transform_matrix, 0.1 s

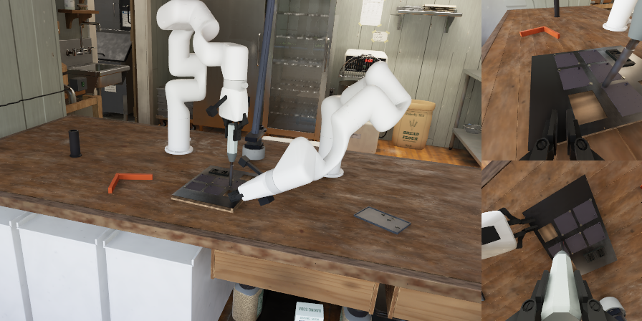R 390 13 218, 1 1 -100, -55 -84 -1, 34. L 499 67 42, -25 -80 -54, -95 30 0, 12. Camera 1652 373 604, -91 -24 -35, -27 96 5
right matrix: 0.838 -0.546 0.009 0.390 -0.546 -0.838 0.008 0.013 0.003 -0.012 -1.000 0.218; gripper: 0.034
left matrix: -0.165 -0.953 -0.253 0.499 -0.515 0.303 -0.802 0.067 0.841 -0.002 -0.541 0.042; gripper: 0.012

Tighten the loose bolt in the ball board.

right matrix: 0.838 -0.545 0.007 0.390 -0.545 -0.838 0.008 0.013 0.002 -0.010 -1.000 0.219; gripper: 0.000
left matrix: -0.164 -0.954 -0.253 0.498 -0.518 0.301 -0.801 0.067 0.839 0.000 -0.543 0.038
